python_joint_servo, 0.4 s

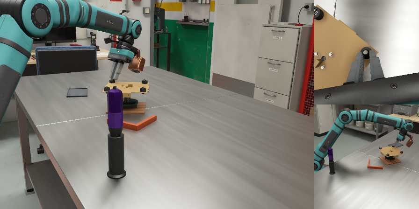R joints -32 29 72 6 105 13, 708 436 119, -42 -14 -90, -32 95 0, 13. Base. Camera 198 -794 398, 49 82 -29, 86 -51 2
arm.servo_j([-0.563, 0.499, 1.254, 0.106, 1.831, 0.235])
arm.gripper.move(0.013)
base.move(0.000, 0.000, 0.000)

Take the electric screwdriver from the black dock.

arm.servo_j([-0.563, 0.493, 1.227, 0.103, 1.857, 0.239])
